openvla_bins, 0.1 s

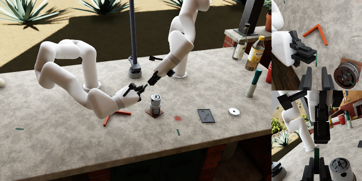R 24 -4 1217, 75 -42 51, 62 72 -33, 9. L 95 -53 1212, -64 70 33, 46 0 89, 17. Camera 930, 0 -80 -61

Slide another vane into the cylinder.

128 128 128 128 128 128 0 126 130 128 129 129 128 49
